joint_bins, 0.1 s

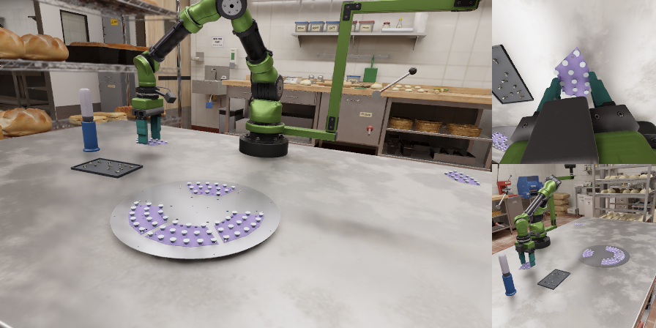R joints 2 44 -66 116 33 64 -28, 226 -300 50, 0 -1 -100, -99 -11 0, 56. Camera 933 319 263, -88 -36 -30, -39 92 5

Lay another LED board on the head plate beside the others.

115 125 130 128 125 125 128 146
